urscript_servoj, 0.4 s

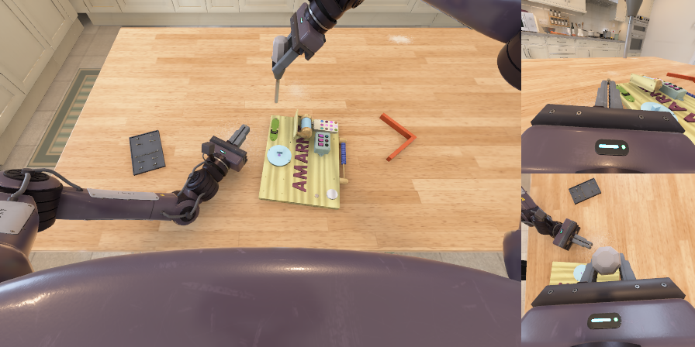R joints 100 23 -100 60 -62 38 48, 634 -43 248, 1 59 -81, 100 0 0, 34. L joints 49 37 -113 89 59 -12 -122, 557 47 79, 86 -50 1, -50 -86 0, 3. Torso joints 701. Base. Head 0 62. Camera 121 0 633, 47 0 -89, 0 -100 0
servoj([1.7388, 0.4092, -1.7469, 1.0465, -1.0859, 0.6632, 0.8300]) # right
rq_move(175) # right
servoj([0.8594, 0.6494, -1.9760, 1.5485, 1.0319, -0.2011, -2.1212]) # left
rq_move(249) # left
set_torso([0.701])
set_base([0.000, 0.000, 0.0000])
set_head([-0.0012, 1.0823])

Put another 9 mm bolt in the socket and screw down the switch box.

servoj([1.6989, 0.4313, -1.6355, 1.3166, -1.0391, 0.4807, 1.0509]) # right
rq_move(199) # right
servoj([0.8569, 0.6463, -1.9759, 1.5425, 1.0326, -0.1997, -2.1195]) # left
rq_move(242) # left
set_torso([0.702])
set_base([0.000, 0.000, 0.0001])
set_head([-0.0005, 1.0795])
